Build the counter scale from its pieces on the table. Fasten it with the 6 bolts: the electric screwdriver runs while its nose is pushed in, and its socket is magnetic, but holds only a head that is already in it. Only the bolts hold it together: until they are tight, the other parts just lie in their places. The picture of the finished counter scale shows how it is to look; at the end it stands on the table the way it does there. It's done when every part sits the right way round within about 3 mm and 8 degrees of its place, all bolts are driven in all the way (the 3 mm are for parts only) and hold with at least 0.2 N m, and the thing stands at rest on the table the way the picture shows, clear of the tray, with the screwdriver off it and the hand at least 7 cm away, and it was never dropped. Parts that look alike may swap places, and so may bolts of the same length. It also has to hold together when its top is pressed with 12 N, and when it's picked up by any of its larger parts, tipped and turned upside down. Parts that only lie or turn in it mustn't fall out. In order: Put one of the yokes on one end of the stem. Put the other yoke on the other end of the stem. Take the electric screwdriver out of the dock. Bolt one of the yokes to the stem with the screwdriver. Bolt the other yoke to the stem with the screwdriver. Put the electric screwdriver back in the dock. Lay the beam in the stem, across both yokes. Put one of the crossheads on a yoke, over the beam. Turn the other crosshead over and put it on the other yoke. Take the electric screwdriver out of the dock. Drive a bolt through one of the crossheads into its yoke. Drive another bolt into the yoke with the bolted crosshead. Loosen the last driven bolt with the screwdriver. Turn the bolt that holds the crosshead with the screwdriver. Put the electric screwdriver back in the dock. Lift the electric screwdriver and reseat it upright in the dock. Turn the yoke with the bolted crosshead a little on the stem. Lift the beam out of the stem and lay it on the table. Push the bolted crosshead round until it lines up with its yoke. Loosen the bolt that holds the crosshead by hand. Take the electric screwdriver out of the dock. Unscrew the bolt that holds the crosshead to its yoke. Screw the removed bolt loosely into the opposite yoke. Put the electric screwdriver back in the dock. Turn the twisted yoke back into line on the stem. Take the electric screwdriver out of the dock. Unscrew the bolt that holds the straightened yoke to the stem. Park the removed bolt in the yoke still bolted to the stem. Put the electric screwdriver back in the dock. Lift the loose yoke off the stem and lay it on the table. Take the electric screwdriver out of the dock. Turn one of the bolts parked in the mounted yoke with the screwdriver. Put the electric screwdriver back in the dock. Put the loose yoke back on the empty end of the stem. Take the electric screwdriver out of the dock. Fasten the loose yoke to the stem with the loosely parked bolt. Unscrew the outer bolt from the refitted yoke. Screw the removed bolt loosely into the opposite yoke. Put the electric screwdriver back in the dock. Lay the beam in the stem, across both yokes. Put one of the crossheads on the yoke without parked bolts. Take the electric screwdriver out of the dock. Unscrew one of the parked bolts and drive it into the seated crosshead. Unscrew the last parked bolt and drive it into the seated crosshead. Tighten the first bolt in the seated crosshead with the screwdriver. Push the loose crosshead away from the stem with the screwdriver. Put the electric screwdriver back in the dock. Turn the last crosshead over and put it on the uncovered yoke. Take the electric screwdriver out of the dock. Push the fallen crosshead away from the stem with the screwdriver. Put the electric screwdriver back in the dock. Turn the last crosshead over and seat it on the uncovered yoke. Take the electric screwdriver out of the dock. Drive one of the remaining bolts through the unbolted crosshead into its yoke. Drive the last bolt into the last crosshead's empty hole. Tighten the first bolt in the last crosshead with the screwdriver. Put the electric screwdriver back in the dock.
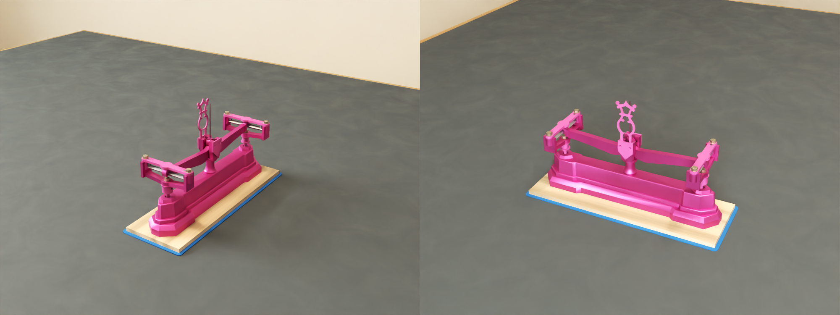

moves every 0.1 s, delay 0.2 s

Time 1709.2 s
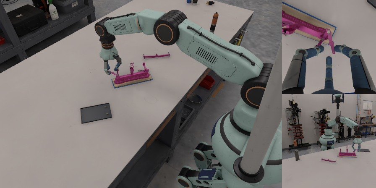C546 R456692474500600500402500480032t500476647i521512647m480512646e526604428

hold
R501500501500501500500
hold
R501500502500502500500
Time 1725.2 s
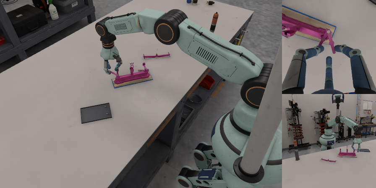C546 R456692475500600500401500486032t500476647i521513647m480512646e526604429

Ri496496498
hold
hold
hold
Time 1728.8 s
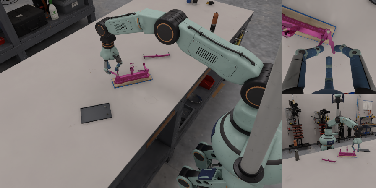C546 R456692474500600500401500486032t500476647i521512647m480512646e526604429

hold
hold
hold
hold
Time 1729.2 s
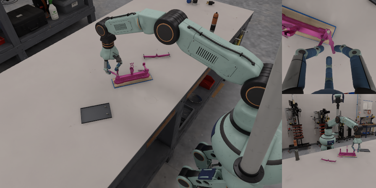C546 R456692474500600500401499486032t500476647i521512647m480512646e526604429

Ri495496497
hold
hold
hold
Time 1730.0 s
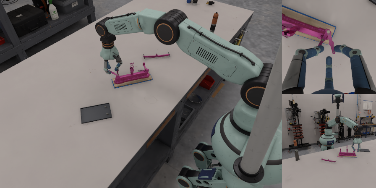C546 R456692474500600500401500486032t500476647i521512646m480512646e526604429

hold
hold
hold
hold
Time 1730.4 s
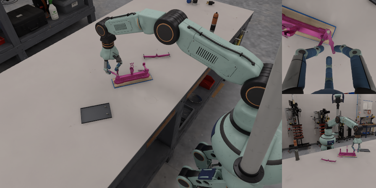C546 R456692474500600500401500486032t500476647i521512646m480512646e526604429

hold
Ri495496499
hold
hold
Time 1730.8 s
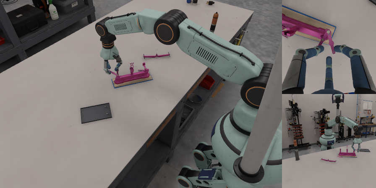C546 R456692474500600500401500486032t500476647i521512646m480512646e526604429

hold
hold
Ri496496498
hold
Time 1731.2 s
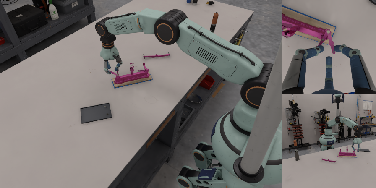C546 R456692474500600500401499486032t500476647i521512647m480512646e526604429

hold
hold
hold
Ri496497497
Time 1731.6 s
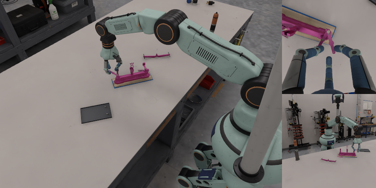C546 R456692474500600500401499486032t500476647i521512647m480512646e526604429

hold
hold
hold
hold
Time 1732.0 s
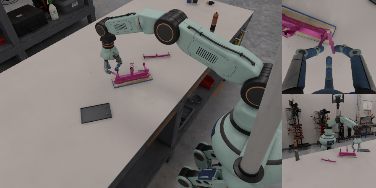C546 R456692474500600500401500486032t500476647i521512646m480512646e526604429

hold
Ri495496499
hold
hold
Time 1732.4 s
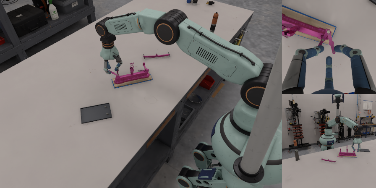C546 R456692474500600500401500486032t500476647i521512646m480512646e526604429

hold
hold
hold
hold
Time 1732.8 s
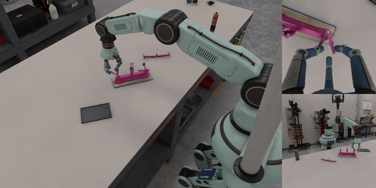C546 R456692474500600500401500486032t500476647i521512647m480512646e526604429

hold
hold
Ri496496498
hold
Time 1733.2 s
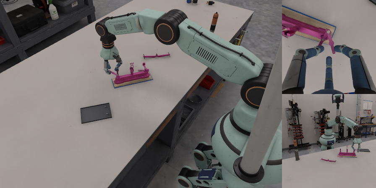C546 R456692474500600500401500486032t500476647i521512647m480512646e526604429

hold
hold
hold
hold
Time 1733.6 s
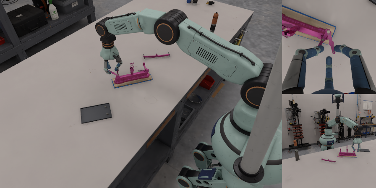C546 R456692474500600500401500486032t500476647i521512647m480512646e526604429

hold
hold
hold
hold
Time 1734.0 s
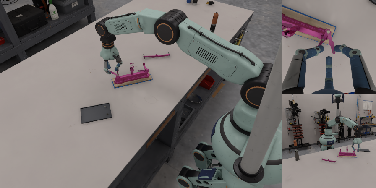C546 R456692474500600500401500486032t500476647i521512647m480512646e526604429

hold
hold
hold
hold
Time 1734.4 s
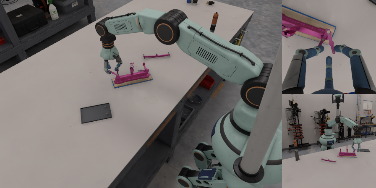C546 R456692474500600500401500486032t500476647i521512647m480512646e526604429

hold
hold
hold
hold
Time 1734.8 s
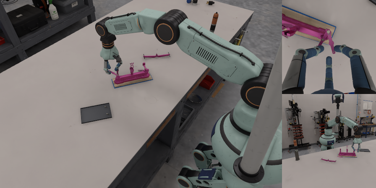C546 R456692474500600500401500486032t500476647i521512647m480512646e526604429

hold
hold
hold
hold
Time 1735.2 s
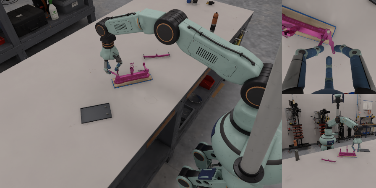C546 R456692474500600500401500486032t500476647i521512647m480512646e526604429

hold
hold
hold
hold
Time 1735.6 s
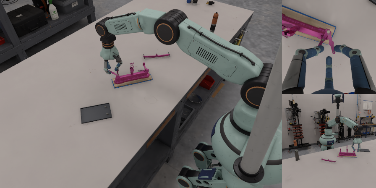C546 R456692474500600500401500486032t500476647i521512647m480512646e526604429

hold
hold
hold
hold
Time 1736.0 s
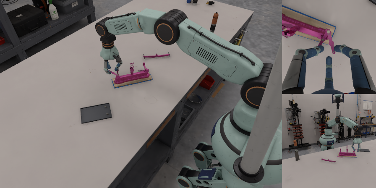C546 R456692474500600500401500486032t500476647i521512647m480512646e526604429

hold
hold
hold
Ri496497497
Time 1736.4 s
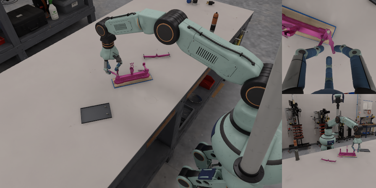C546 R456692474500600500401500486032t500476647i521512647m480512646e526604429

hold
hold
Ri496496498
hold
